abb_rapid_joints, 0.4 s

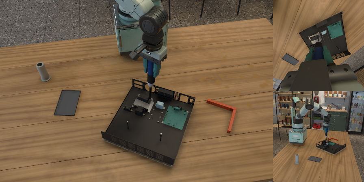R joints 50 47 70 118 -55 57 -84, 413 -20 239, 0 0 -100, 71 70 0, 32. Camera 1050 -164 892, -64 8 -76, 15 99 -2
MoveAbsJ [49.8,47.4,70.3,118.2,-55.4,57.2,-84.1], vmax, fine, tool0;
g_MoveTo 32.3;

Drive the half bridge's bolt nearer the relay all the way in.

MoveAbsJ [49.1,45.4,69.8,117.1,-52.5,57.2,-74.9], vmax, fine, tool0;
g_MoveTo 22.5;
